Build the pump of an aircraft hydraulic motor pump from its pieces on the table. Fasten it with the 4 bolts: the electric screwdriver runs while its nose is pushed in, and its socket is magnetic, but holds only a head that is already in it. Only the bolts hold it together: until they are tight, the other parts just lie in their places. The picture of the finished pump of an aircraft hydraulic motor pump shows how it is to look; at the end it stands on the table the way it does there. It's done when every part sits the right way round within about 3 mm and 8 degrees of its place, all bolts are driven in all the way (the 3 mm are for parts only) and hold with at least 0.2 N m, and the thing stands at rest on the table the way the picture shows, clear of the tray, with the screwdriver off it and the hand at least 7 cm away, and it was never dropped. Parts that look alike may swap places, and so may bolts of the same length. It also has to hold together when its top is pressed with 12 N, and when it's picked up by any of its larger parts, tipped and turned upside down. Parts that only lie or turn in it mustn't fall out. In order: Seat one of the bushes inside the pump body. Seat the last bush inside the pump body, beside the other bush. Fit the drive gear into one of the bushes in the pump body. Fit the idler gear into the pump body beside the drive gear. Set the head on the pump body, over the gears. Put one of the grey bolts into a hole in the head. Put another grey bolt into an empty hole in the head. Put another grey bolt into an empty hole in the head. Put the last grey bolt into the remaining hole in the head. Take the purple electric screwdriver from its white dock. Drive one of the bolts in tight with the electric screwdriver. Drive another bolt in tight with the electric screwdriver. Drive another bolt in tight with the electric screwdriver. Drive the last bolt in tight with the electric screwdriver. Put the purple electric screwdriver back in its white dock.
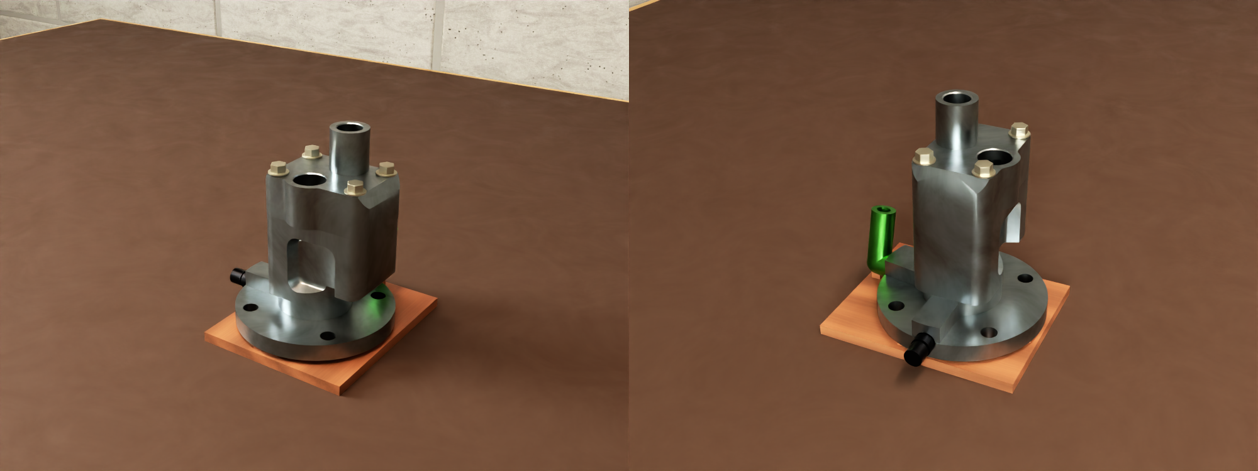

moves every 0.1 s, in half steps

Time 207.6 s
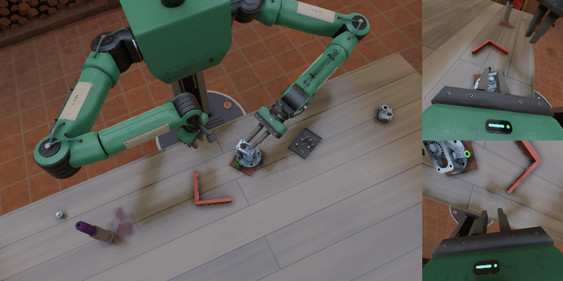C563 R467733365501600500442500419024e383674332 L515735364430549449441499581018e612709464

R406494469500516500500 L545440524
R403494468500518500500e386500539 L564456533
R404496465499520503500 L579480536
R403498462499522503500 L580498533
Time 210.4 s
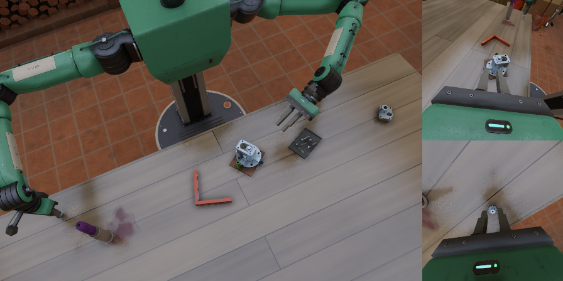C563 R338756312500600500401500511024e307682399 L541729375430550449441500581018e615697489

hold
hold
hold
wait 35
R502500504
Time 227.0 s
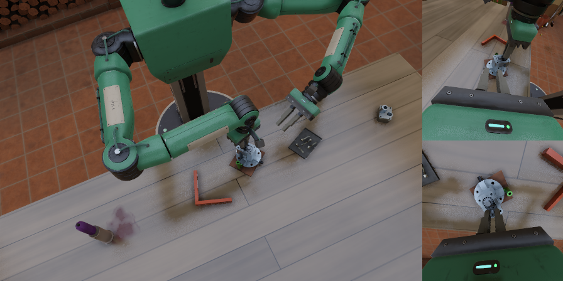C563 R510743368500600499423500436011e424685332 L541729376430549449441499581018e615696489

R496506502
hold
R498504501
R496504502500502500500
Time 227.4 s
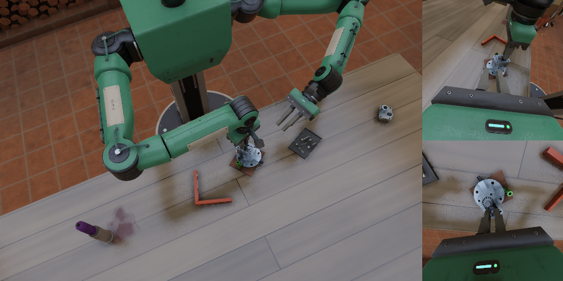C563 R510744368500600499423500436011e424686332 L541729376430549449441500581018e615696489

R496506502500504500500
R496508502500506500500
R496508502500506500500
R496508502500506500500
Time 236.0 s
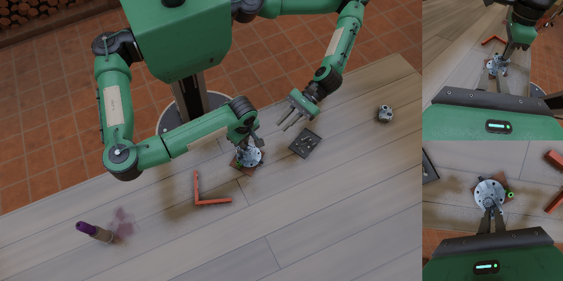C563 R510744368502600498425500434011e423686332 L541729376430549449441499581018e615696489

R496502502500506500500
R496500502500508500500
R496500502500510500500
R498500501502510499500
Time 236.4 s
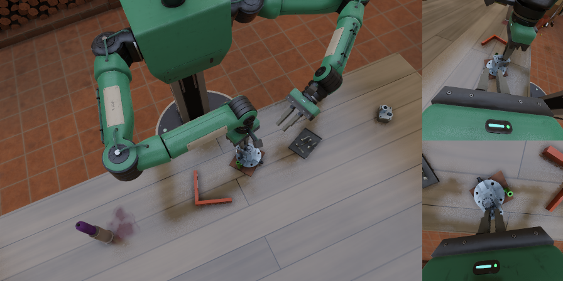C563 R510744368502600498421500439011e423686332 L541729376430549449441499581018e615696489

R498500501502510499500
R498500501500512500500
R498502501500512500500
R498500501500512500500
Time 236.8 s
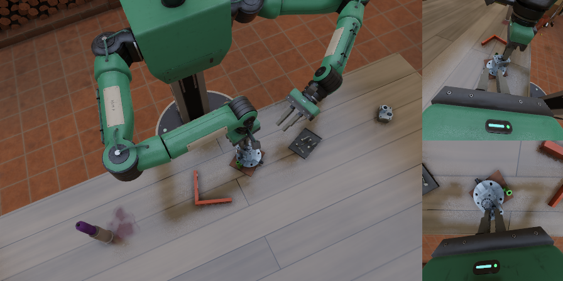C563 R510745368502600498416501445011e423687332 L541729376430549449441499581018e615696489

R498500501500510500500
R498500501500510500500
hold
R498500501500496500500
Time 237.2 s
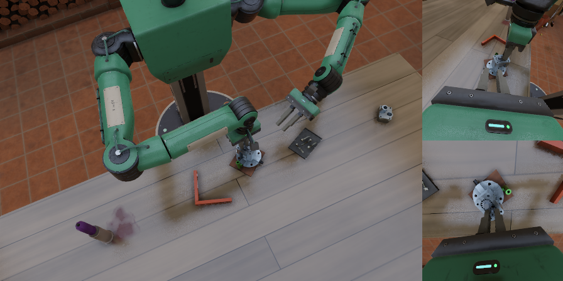C563 R510745368501600498413500450011e424687332 L541729376430549449441499581018e615696489

R496502502500488500500
R496504502500482500500
R494504502500480500500
R494502502500480500500
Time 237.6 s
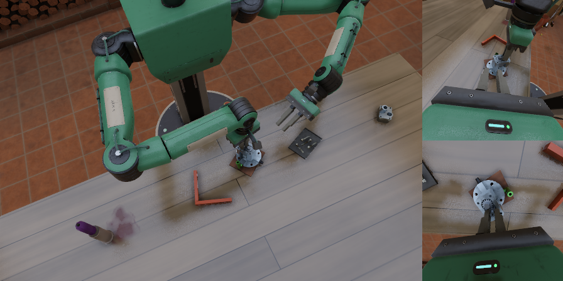C563 R510746368502600498421501439011e423687332 L541729376430549449441499581018e615696489

R494500502500484500500
R494500502500500500500
R496500502501512502500
R496502502501514502500
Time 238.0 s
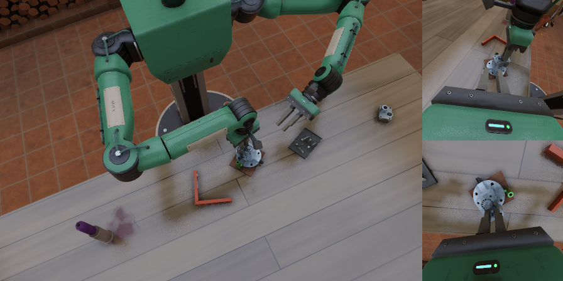C563 R510746368502600498420500440011e423687332 L541729376430549449441499581018e615696489

R496502502500510500514
R496500502500504500507
hold
hold
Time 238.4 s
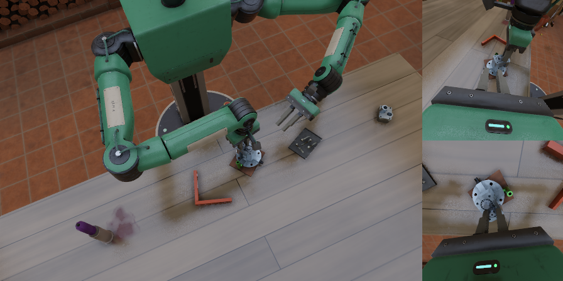C563 R509747368502600498419500442018e423688332 L541729376430549449441499581018e615696489

hold
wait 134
R496496502 L501498502500500500516
R497484499 L516498506501500497500
R495468498 L533500512502500495500
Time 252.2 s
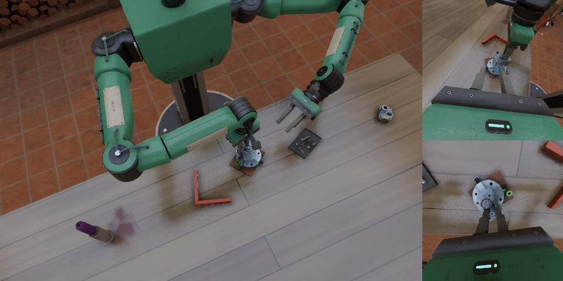C563 R509745368501600498418500442018e423687332 L544729376430551449441500581034e615696490

R485448500 L558500518505500491500
R468438503 L578500523507502486500
R442444501 L593504529511502480500
R417458499503502501500 L599508531514502477500
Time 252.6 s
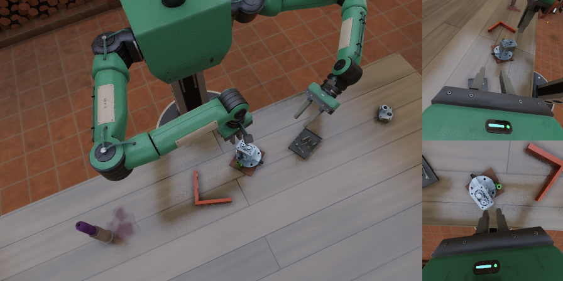C563 R501733368502600498418500442018e417681331 L562730381436561453442501581034e615692497

R401478497 L601508532515504474500
R394494498 L604508533516504471500
R391500499501500502500 L610508533517504469500
R391502499 L614508531519504468500
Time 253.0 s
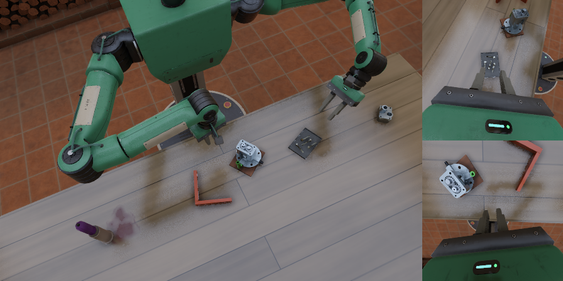C563 R482732367501600499418501443018e396680330 L582732387447576461444503583034e614688502

R402504499 L611510530521504467500
R415504500e415500515 L608512532521504467500
R435504500503500503500 L605514531521506467500
R454504500 L607512530521506467500
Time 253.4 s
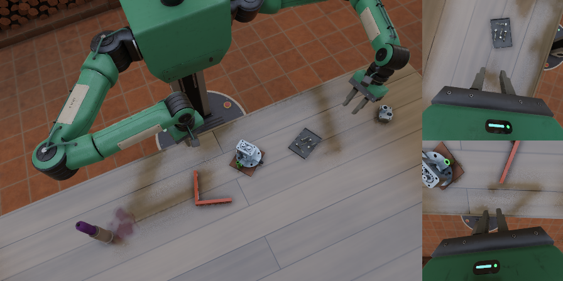C563 R463733367501600500418501443018e377681333 L608735395468592477449503586034e614687501

R476502500501500502500 L610516528520504470500
L610518528520504470500
L607524530518504471500
L600530531517504473500
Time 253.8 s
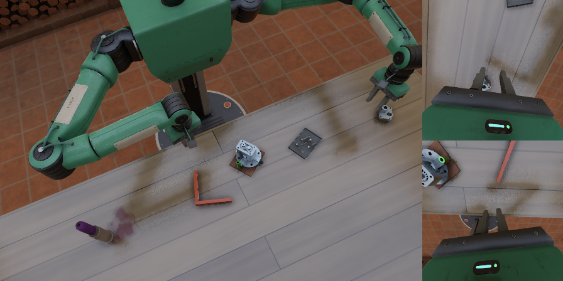C563 R461733367500600500418500443018e375681333 L631740401486599490452502588034e615688497

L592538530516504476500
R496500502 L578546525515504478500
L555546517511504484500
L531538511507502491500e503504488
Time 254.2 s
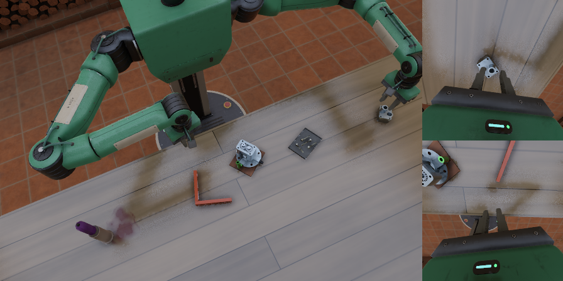C563 R461733367500600500418500443018e374681333 L646749406498600499454500589034e615690494

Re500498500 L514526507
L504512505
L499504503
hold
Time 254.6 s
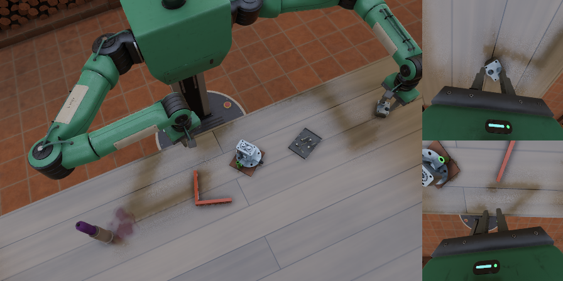C563 R461733367500600500418500443018e374681334 L647752407499600500454500589034e616691494

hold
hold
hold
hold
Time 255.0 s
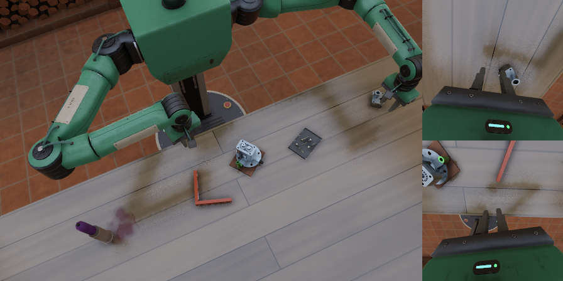C563 R461733367500600500418500443018e374681334 L647752406499600500454500589034e616691494

hold
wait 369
L497488503
L496476506
L494466520
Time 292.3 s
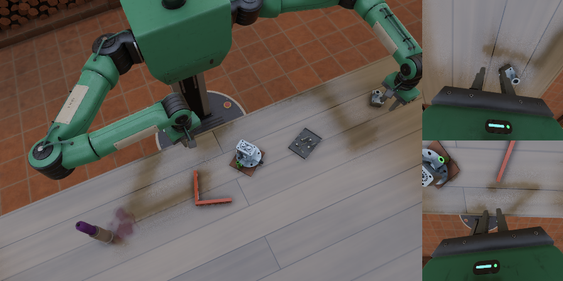C563 R461733367500600500418500443018e374681334 L647750407500600500454500589034e616690495

L491462539
L489472559499500498500
L485490572
L487512565
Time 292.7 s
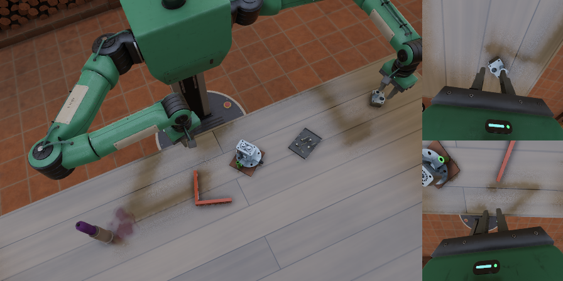C563 R461733367500600500418500443018e374681334 L645745418501600500454500589034e613686506

L490528548
L495528524
L498520510
L500510504
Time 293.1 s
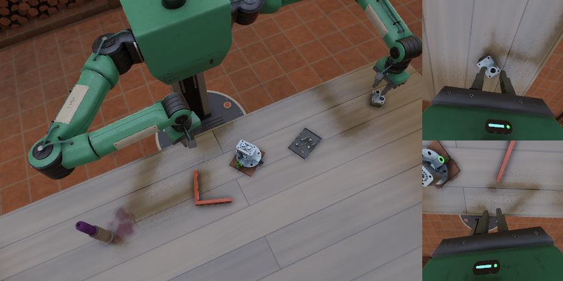C563 R461733367500600500418500443018e374681334 L644751424500600500454500589034e611684511

L500506504
hold
hold
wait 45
L498498501
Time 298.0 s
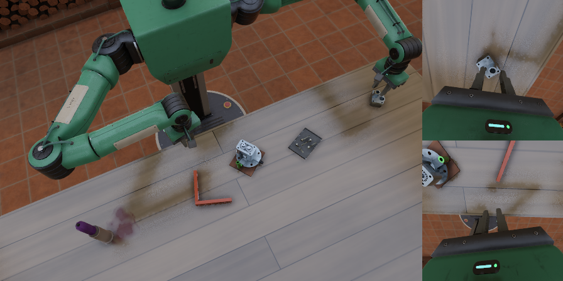C563 R461733367500600500418500443018e374681334 L644752425500600500454500589034e611684511

L498508501
L500522500
L500528500
L500528500500498500500
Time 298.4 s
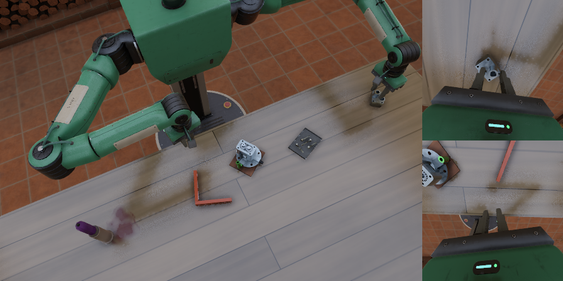C563 R461733367500600500418500443018e374681334 L645757425500600500454500589034e612685511

L498520501
L496510502
L496504502
L498502501
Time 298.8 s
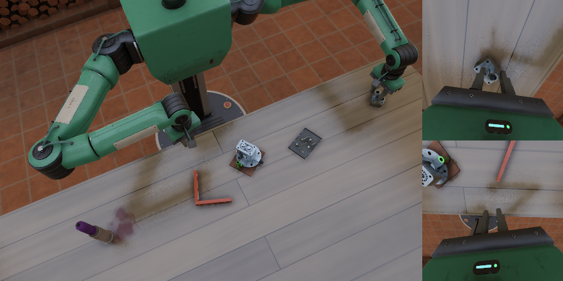C563 R461733367500600500418500443018e374681334 L645760425500600500453500588034e612686510

hold
hold
L498498501500500500466
hold
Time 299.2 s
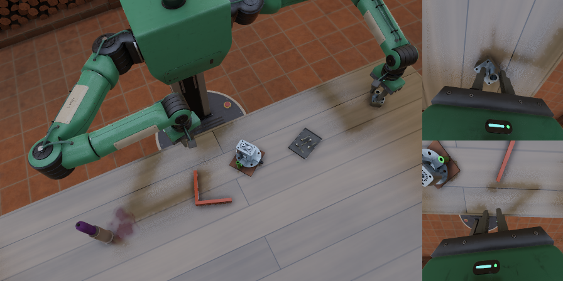C563 R461733367500600500418500443018e374681334 L645760425500600500453500588023e612686510

hold
hold
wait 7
L498494501
L496482502
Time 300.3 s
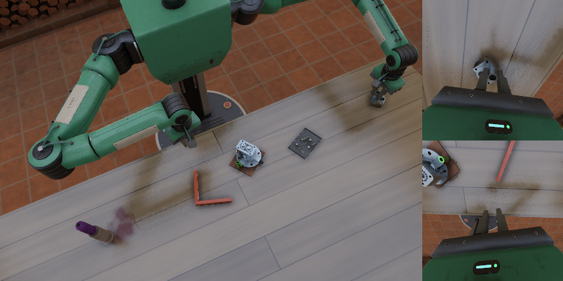C563 R461733367500600500418500443018e374681334 L645760425500600500453500588021e612686510

L494464501
L488440498499494498500
L480422494499488498500
L463412485500484500500
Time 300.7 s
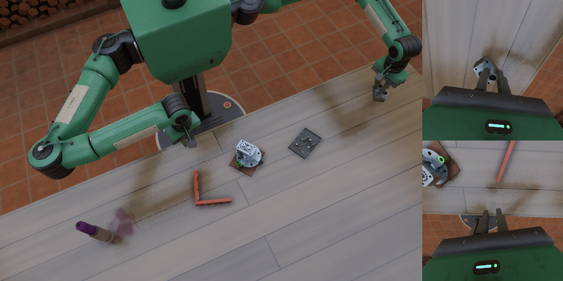C563 R461733367500600500418500443018e374681334 L643749424501600500450501586021e611684512

L445414478501482502500
L429422472500480500500
L418432468500478500500
L411444465500478500500
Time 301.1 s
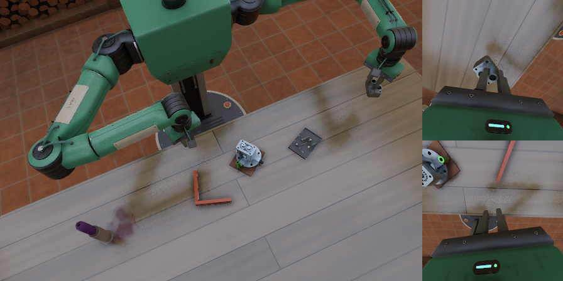C563 R461733367500600500418500443018e374681334 L629733418501600500438501578021e612684510

L406454460501476502500
L406464460501476502500
L408470459500474500500e513506451
L406476460500474500500
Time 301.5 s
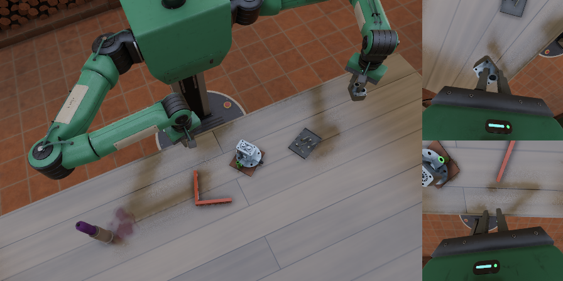C563 R461733367500600500418500443018e374681333 L608725409501600500423500563021e614686501

L403478462500472500500
L404482459500472500500
L405482456498472501500e510508422
L400486456499472503500
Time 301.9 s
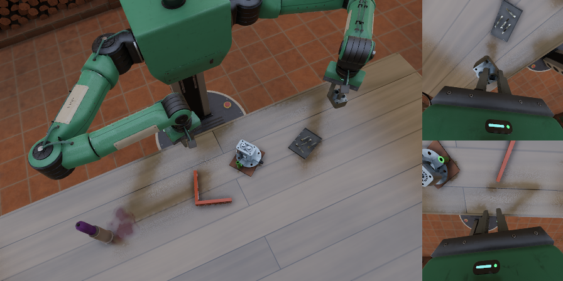C563 R461733367500600500418500443018e374681333 L588722400500600500411500546021e617688487

L399490459500472500500
L398492457500472500500
L399494454500470500500
L400494452501472502500
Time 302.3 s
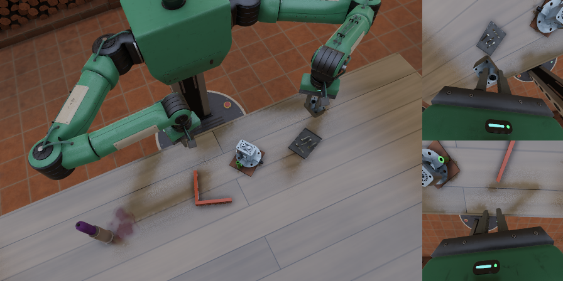C563 R461733367500600500418500443018e375681333 L569721391500600500404500529021e616690467

L400494452498472501500e481490397
L405492456498472501500e478474405
L406494460498474501500
L404500461500474500500e468480405
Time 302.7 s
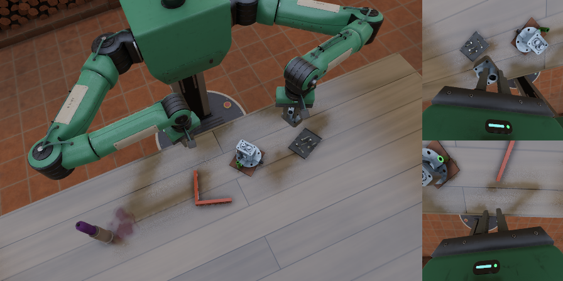C563 R461733367500600500418500443018e375681333 L547720380500600500400500507021e612688446

Re500502500 L402500460500474500500e463468405
L401504462500476500500
L403510463498478501500
L409514461498480501500e448502416
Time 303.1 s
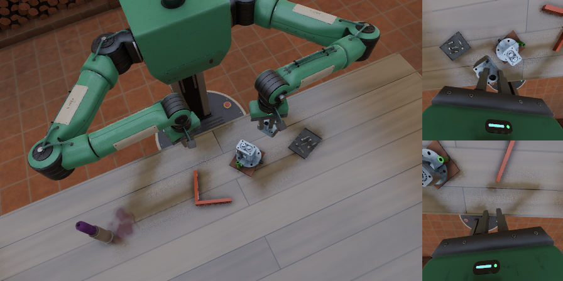C563 R461733367500600500418500443018e374681333 L529721373500600500400500491021e603684426

L412528464501482502500
L425540467501484502500
L441550475498486501500
L464546487498492501500
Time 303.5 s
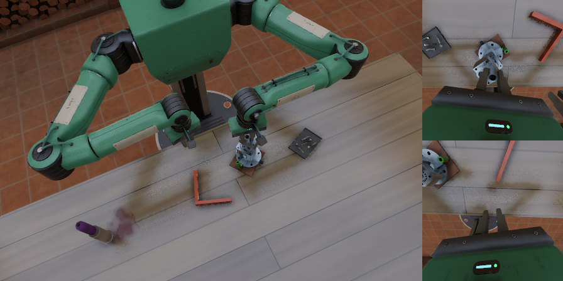C563 R461733367500600500418500443018e375681333 L511731365500600500402500479021e592687412

L483536496500496500500
L496522500
L498512501
hold
